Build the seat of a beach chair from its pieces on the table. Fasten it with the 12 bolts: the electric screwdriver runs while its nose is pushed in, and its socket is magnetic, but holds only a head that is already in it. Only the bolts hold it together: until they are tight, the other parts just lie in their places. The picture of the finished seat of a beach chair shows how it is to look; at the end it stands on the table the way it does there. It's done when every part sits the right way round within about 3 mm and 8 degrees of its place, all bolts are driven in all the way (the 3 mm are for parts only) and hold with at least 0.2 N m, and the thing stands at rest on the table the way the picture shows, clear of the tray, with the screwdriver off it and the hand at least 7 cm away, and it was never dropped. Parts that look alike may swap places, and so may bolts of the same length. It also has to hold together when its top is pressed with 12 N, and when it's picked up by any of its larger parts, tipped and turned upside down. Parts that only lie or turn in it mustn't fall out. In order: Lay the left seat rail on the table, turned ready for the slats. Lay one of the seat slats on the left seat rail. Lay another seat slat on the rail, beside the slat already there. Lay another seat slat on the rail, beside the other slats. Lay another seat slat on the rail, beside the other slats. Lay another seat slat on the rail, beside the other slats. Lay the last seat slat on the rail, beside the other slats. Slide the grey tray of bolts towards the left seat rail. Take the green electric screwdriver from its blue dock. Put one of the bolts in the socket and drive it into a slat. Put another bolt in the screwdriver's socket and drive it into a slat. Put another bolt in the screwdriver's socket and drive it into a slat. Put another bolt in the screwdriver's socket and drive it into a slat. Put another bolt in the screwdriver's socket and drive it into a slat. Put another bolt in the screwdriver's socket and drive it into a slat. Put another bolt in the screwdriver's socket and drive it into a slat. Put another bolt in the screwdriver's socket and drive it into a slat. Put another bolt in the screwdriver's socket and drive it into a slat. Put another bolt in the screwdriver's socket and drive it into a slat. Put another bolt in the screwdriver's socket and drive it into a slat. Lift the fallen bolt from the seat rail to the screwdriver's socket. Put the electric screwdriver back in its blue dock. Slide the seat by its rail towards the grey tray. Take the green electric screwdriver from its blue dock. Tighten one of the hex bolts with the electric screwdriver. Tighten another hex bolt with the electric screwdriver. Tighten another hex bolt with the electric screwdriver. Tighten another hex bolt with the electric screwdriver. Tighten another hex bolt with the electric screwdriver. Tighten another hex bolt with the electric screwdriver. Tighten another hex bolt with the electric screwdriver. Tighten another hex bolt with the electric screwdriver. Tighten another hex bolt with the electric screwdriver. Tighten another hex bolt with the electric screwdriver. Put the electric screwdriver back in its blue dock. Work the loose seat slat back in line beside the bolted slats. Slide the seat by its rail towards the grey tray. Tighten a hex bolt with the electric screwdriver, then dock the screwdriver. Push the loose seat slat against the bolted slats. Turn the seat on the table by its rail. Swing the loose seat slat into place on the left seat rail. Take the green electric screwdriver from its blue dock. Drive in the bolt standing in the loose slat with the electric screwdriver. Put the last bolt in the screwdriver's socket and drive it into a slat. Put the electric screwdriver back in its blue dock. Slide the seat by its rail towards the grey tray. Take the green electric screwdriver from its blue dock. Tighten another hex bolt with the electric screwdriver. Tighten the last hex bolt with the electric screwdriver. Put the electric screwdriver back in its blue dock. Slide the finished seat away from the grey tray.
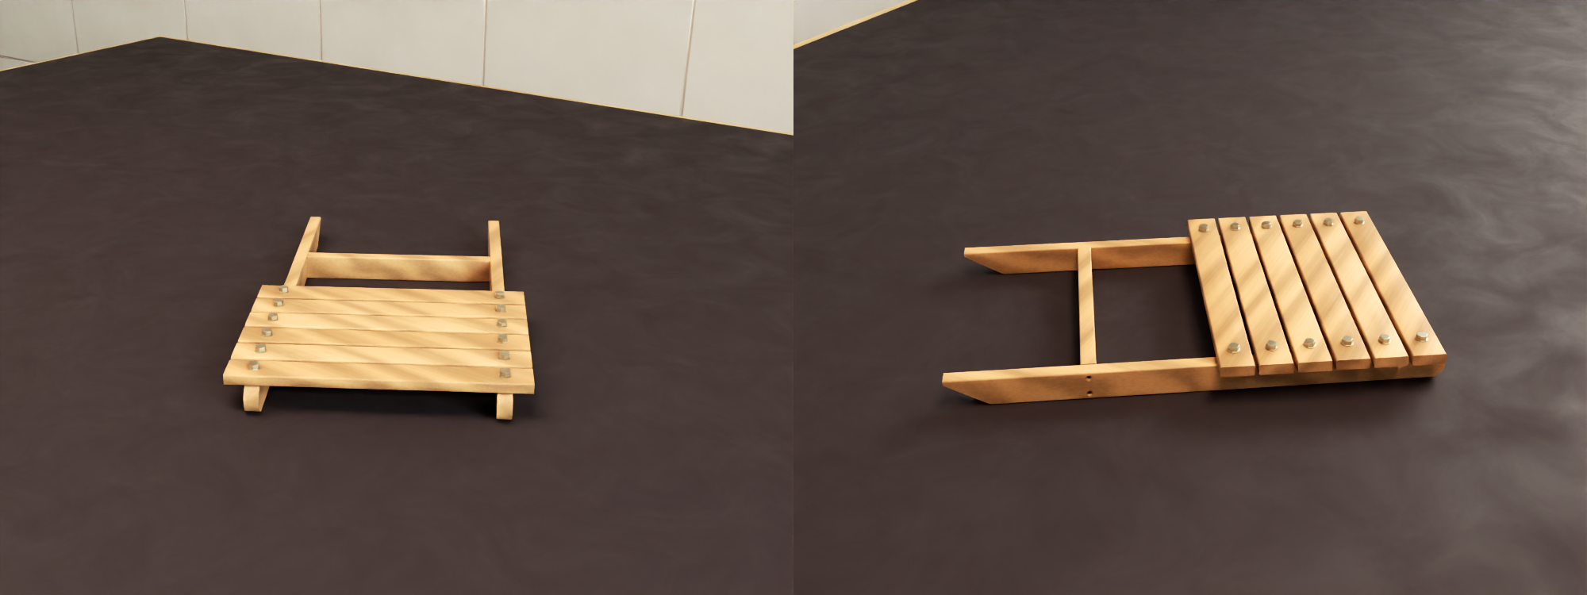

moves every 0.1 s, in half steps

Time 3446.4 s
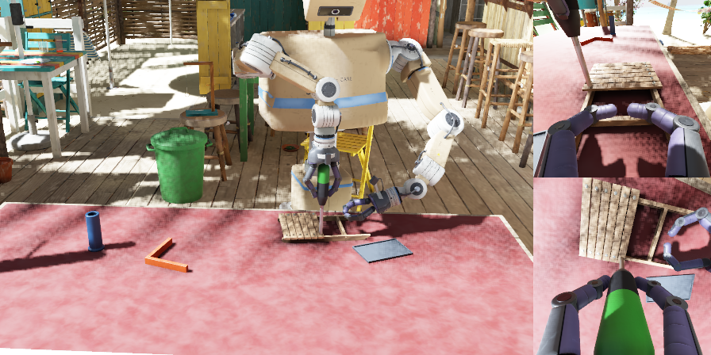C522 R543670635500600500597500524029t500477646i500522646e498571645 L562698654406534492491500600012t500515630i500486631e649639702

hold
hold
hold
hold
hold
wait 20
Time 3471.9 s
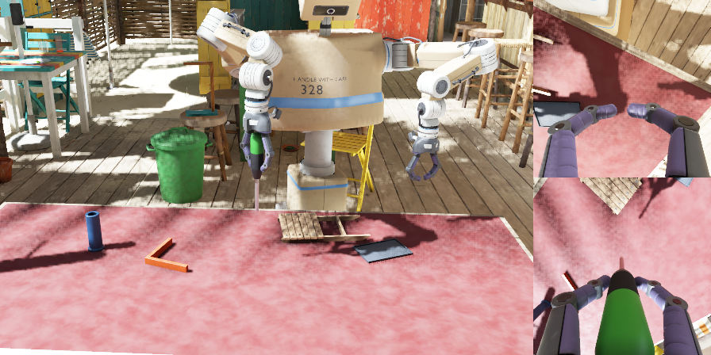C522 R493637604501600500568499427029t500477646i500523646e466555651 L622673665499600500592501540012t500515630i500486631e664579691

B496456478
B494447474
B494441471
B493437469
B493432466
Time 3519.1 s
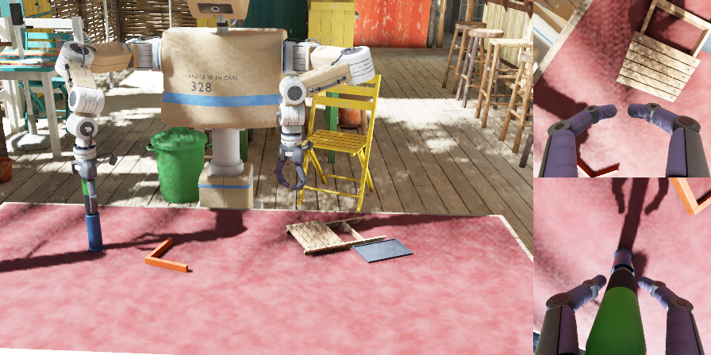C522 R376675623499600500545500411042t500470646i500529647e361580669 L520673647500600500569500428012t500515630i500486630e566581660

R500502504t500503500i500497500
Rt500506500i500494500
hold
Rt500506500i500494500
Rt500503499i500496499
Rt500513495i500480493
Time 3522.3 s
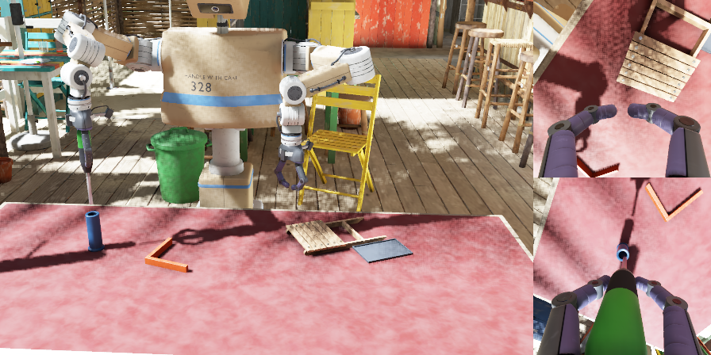C522 R376640623499600500545500411028t500478645i500523647e362560675 L520673647500600500569500428012t500515630i500486630e566581660

hold
hold
hold
hold
hold
hold
hold
hold
hold
hold
hold
hold
Ri500460478
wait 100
Ri500459477
hold
hold
hold
hold
hold
hold
hold
hold
hold
hold
hold
hold
hold
hold
hold
hold
hold
hold
hold
hold
hold
hold
hold
hold
hold
hold
hold
hold
hold
hold
hold
hold
hold
hold
Rt500526489
hold
hold
hold
hold
hold
hold
hold
hold
hold
hold
hold
hold
hold
hold
R510494513500496500500
R525492527500492500500
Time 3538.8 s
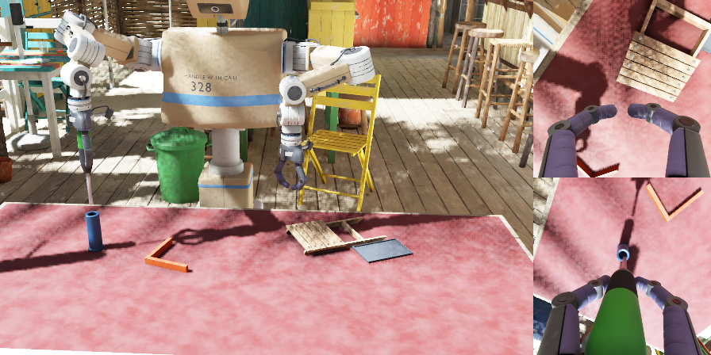C522 R377641623499600500546500411028t500478646i500523646e362559675 L519673647500600500569500428012t500515630i500486630e566581660

R545492546500484500500e494484513
R561492562501474502500e498470517
R572492572501464502500
R574492573503458501500
R574492573503452501500e517482502
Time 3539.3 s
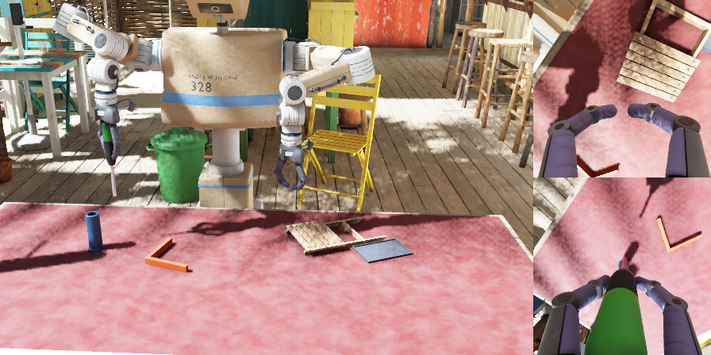C522 R392640638498600499567501426028t500478646i500523646e360554679 L520673647500600500569500428012t500515630i500486630e566581660

R572492572504450502500
R573490574504450502500
R572490572504450500500
R571494570504454500500
R568496569504458500500e547484489
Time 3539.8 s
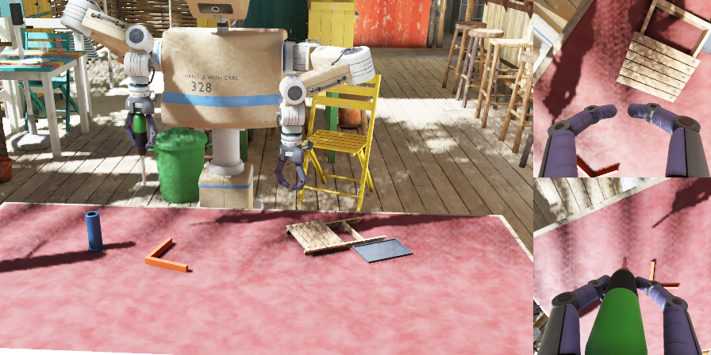C522 R410639656496600500592504462028t500478646i500523646e367549678 L520673647500600500569500428012t500515630i500486630e566581660

R562496563503466501500
R554494554503474501500
R543496542503482501500
R530496531503488498500
R519496521502492499500
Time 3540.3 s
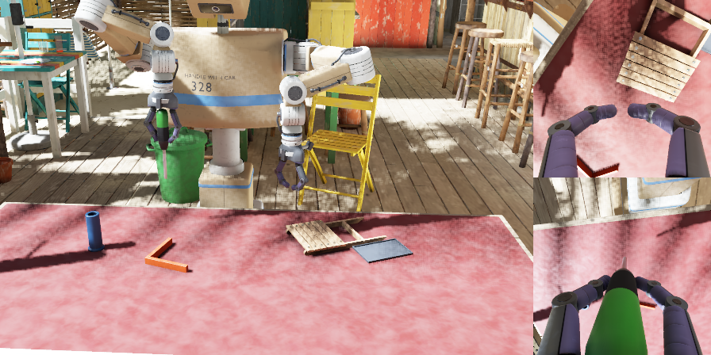C522 R423639668495600501598505482028t500478646i500523646e378546676 L520673647500600500569500428012t500515630i500486630e566581660

R509496511
hold
hold
hold
B500501501
B501508508
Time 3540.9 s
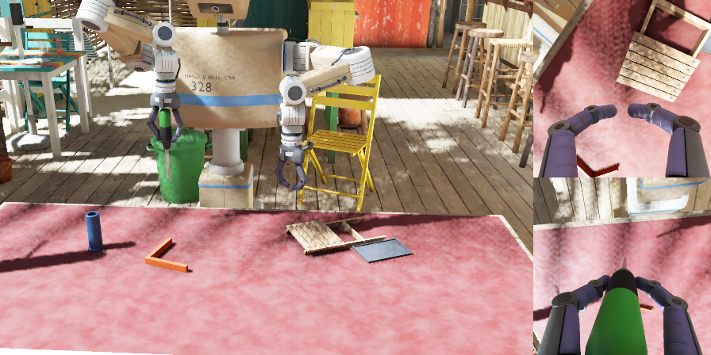C522 R424639669495600501599505484028t500478646i500523646e379546675 L520673647500600500569500428012t500515630i500486630e566581660

B502522521
B503537535
B503549546
B503556554
B503558556
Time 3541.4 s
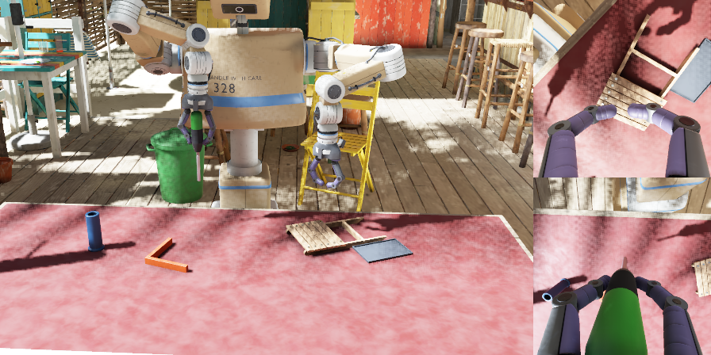C522 R454639662495600500600505497028t500478646i500523646e408546663 L552673653500600500578500438012t500515630i500486630e596581673

B503554552
B503547545
B502533532
B501518517
B502512511
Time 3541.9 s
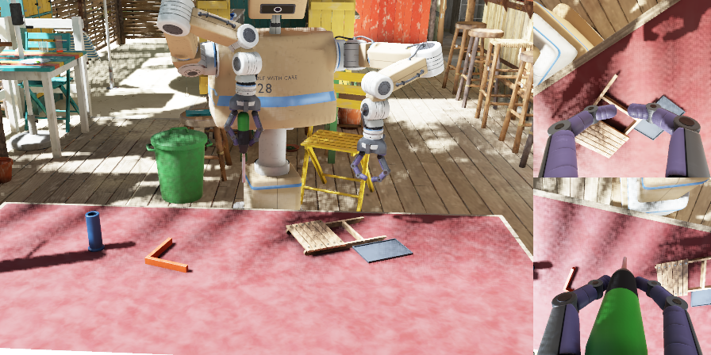C522 R484639660495600499599506511028t500478646i500523646e437546654 L582673664499600500586501448012t500515630i500486630e623581689

B506517516
B511530529
B515543541
R516494504 B517552549
B518554552
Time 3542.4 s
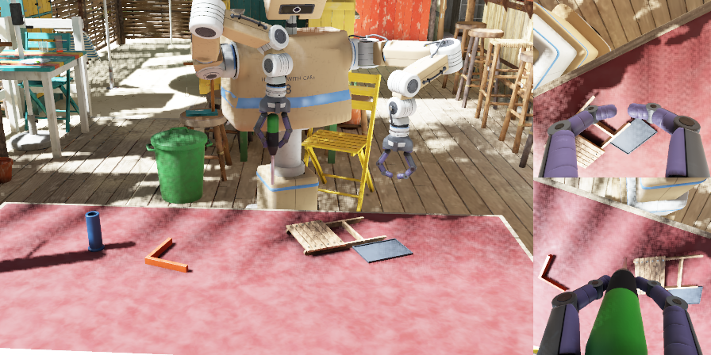C522 R511639656495600499597505522028t500478646i500523646e467546645 L608673671500600500591500459012t500515630i500486630e646581702

B518554552
B516547546
B512536535
B507522521
hold
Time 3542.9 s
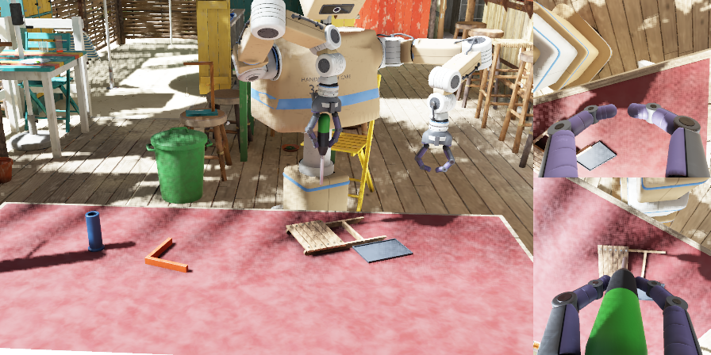C522 R545639656495600498593506536028t500478646i500523646e501546638 L639673685499600500596501472012t500515630i500486630e671581719

hold
hold
hold
hold
hold
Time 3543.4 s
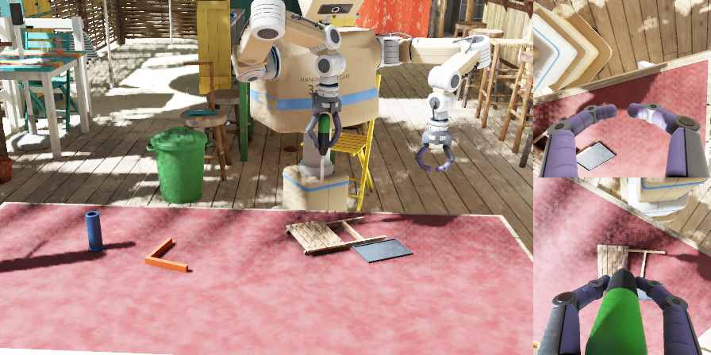C522 R544639656495600498593505536028t500478646i500523646e502546639 L638673685500600500596500472012t500515630i500486630e672581720

hold
hold
hold
hold
hold
hold
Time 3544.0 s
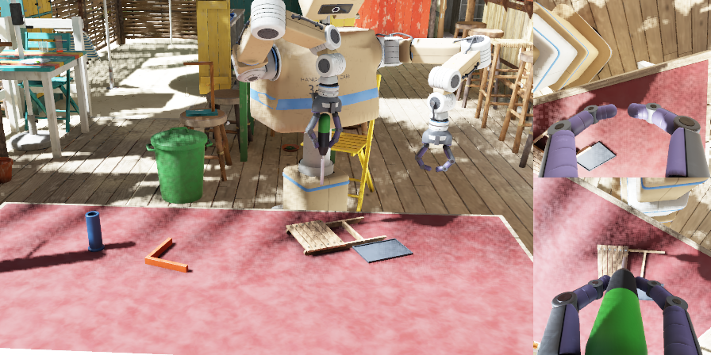C522 R544639656495600498593505536028t500478646i500523646e502546639 L638673685500600500596500472012t500515630i500486630e671581720

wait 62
R498502501 L492498498499496503500
R498522501 L476502486498484508500
R499544503 L457506474496470516500
R499556503 L441510465494452526500
R499558503 L434510462497438534500
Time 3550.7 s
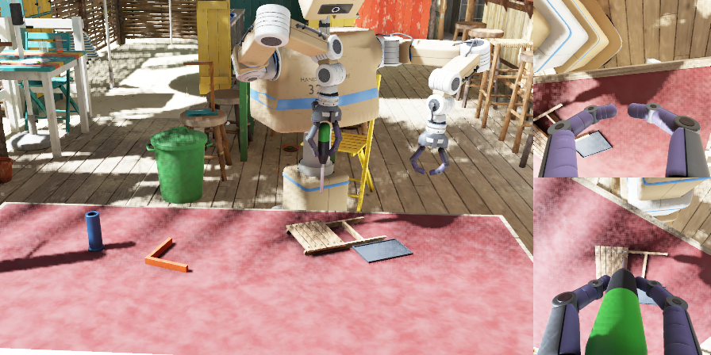C522 R544647656495600498593505536028t500478646i500523646e505552636 L630675680489599496599511492012t500515630i500486630e671585719

R498558504 L435510464500432539500
R497560502 L439510466502432543500
R498560501500502500500 L443510469505432545500
R500554500e517542490 L446510471511436547500
R498544501 L448512470517436550500e504552519
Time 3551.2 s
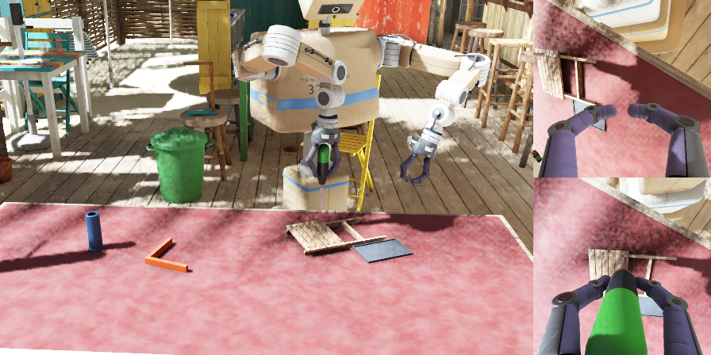C522 R545664656494600499593506535028t500478646i500523646e511564632 L614678670459590485576543549012t500515630i500486630e673597723

R497528502 L448512470520440551500
L448512470523442551500
R498500501 L448512470526444552500
L447512468530448552500
L443514469534452554500
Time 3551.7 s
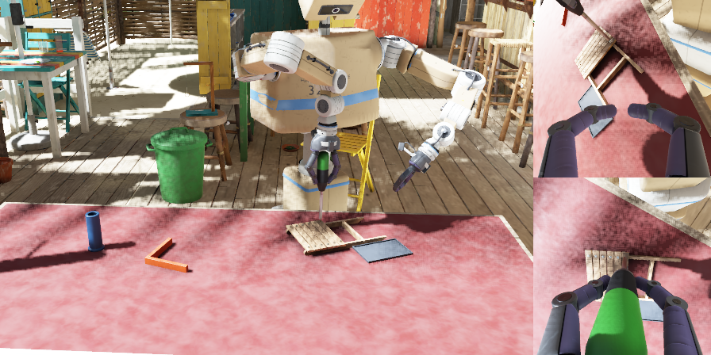C522 R544668656495600498593506535028t500478646i500523646e512567632 L602680662434572476524550583012t500515630i500486630e671612726

Ri500459476 L440516468538456557500
L440520468539460556500
L436524465541464555500
L434528466536470551500
L439530471528480537500
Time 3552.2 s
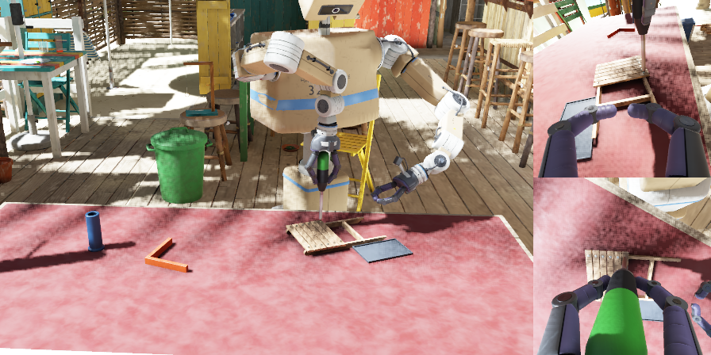C522 R544668655495600498594506535028t500478646i500523646e512567632 L584686652414541469471511595012t500515630i500486630e657630723

L447530475517488522500
L450536481509494511500
L454540485
L462534490
L475522493
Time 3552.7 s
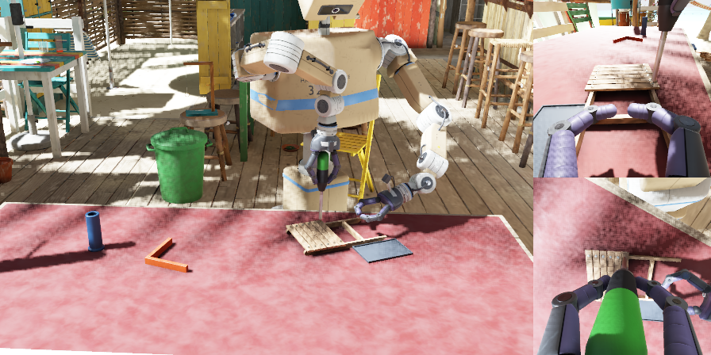C522 R544668655495600498594506535028t500478646i500523646e512567632 L572696646411534468466499594012t500515630i500486630e642637716

L487510498
hold
hold
hold
hold
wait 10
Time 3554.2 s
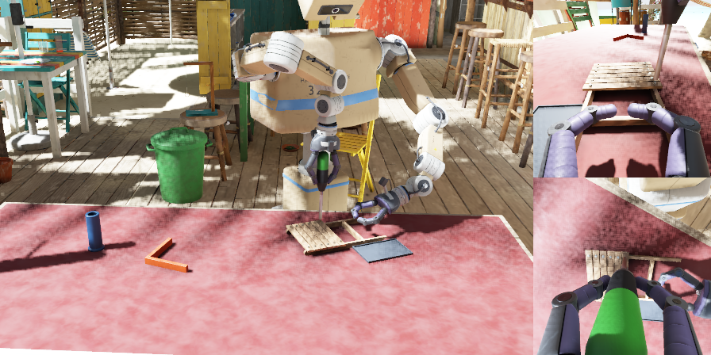C522 R544668655495600498594505535028t500478646i500523646e512567632 L570698646412534467465500594012t500515630i500486630e640637715

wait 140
R499496503
R501500502
R501502502
hold
R499498503
hold
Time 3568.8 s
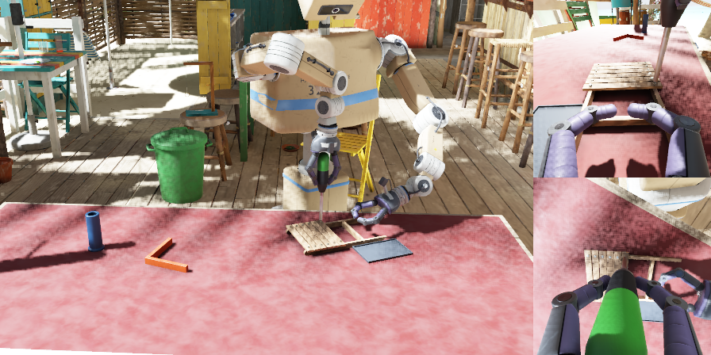C522 R545669655495600498594506535028t500478646i500523646e513568632 L570698646412534467465500594012t500515630i500486630e640637715

hold
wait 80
R500496500
R500498500
hold
R501500502
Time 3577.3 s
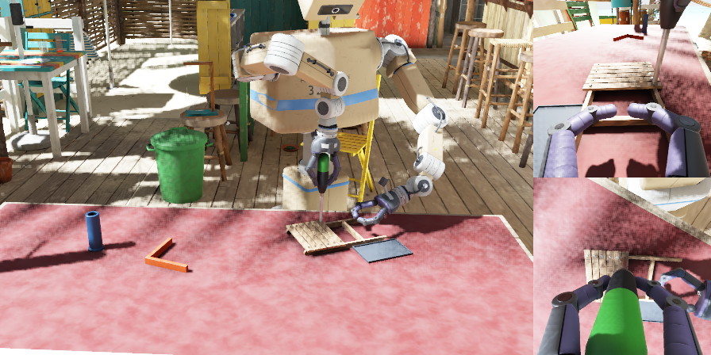C522 R545669655495600498594506535028t500478646i500523646e513569632 L570698646412534467465500594012t500515630i500486630e640637715

R499500503
R499502503
R499502503t500525490
R499504503
hold
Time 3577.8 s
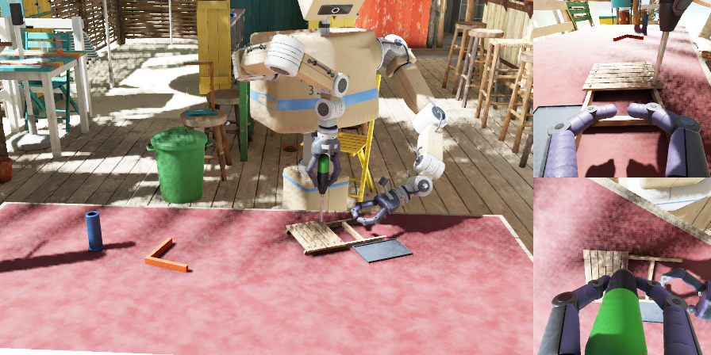C522 R545670655495600498593506535028t500478646i500522646e513569632 L570698646412534467465500594012t500515630i500486630e640637715

R498504501
R498506501t500526489
R501506502
Ri500459476
R498502501
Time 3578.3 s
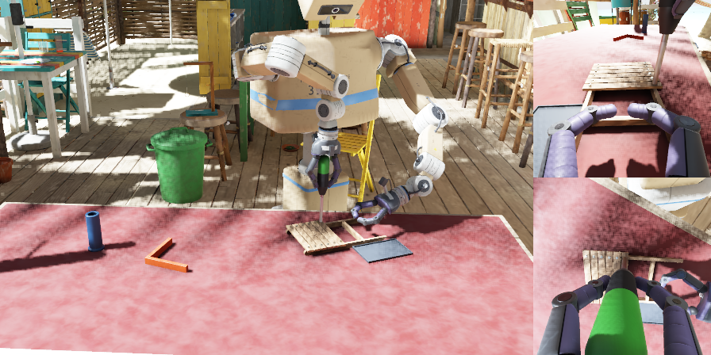C522 R545671655494600499593506535028t500478646i500522646e513570632 L570698646412534467465500594012t500515630i500486630e640637715

R498502501
hold
hold
R498502501
R498504501
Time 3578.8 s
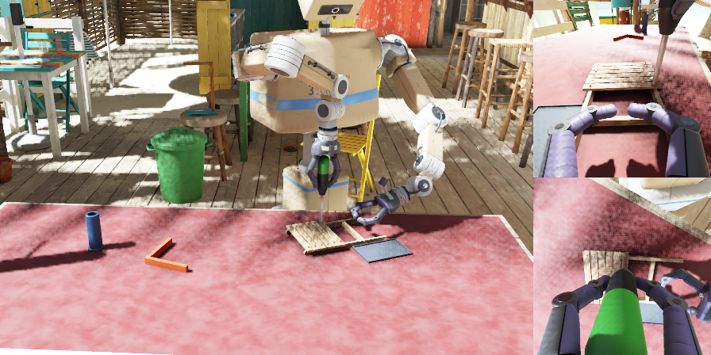C522 R545671655494600499593506535028t500478646i500522646e513570631 L570698646412534467465500594012t500515630i500486630e640637715

hold
hold
hold
hold
hold
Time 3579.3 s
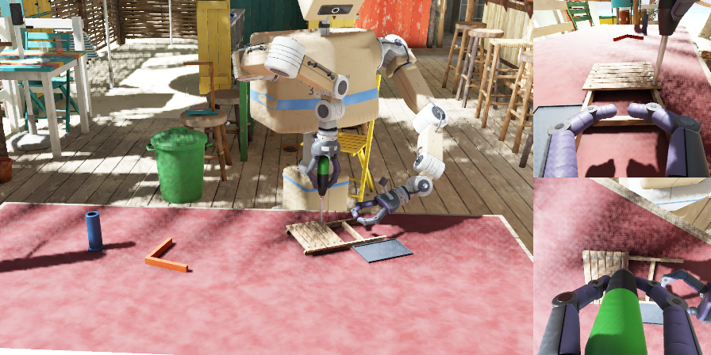C522 R545672655495600499593506535028t500478646i500522646e513570631 L570698646412534467465500594012t500515630i500486630e640637715

hold
hold
hold
hold
hold
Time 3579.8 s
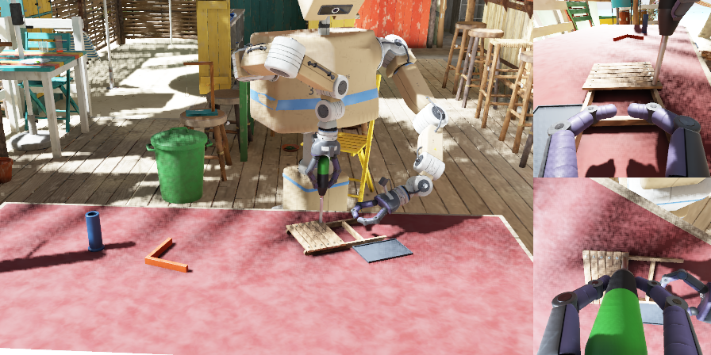C522 R545672655495600499593506535028t500478646i500522646e513570631 L570698646412534467465500594012t500515630i500486630e640637715

hold
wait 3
R498498501
R499496503
R499494503
hold
